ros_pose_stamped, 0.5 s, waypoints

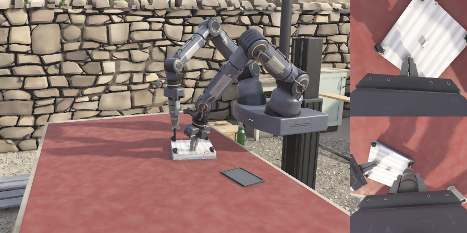R 537 -38 176, 0 1 -100, 33 -95 -1, 36. L 500 123 43, 12 -29 -95, -94 -35 -1, 2. Base. Camera 980 1454 531, -28 -93 -24, -96 29 -2
right_pose: {position: {x: 0.5372, y: -0.0381, z: 0.1761}, orientation: {x: -0.986, y: -0.165, z: 0.001, w: 0.003}}
right_gripper: {position: 0.0358}
left_pose: {position: {x: 0.5001, y: 0.1229, z: 0.0428}, orientation: {x: 0.810, y: -0.564, z: 0.134, w: 0.086}}
left_gripper: {position: 0.0017}
base: {forward: 0.0000, left: 0.0000, turn_left: 0.000}

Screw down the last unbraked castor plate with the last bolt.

right_pose: {position: {x: 0.5375, y: -0.0389, z: 0.2041}, orientation: {x: -0.986, y: -0.165, z: -0.003, w: 0.003}}
right_gripper: {position: 0.0000}
left_pose: {position: {x: 0.4998, y: 0.1231, z: 0.0399}, orientation: {x: 0.810, y: -0.564, z: 0.133, w: 0.087}}
left_gripper: {position: 0.0001}
base: {forward: 0.0000, left: -0.0001, turn_left: 0.000}
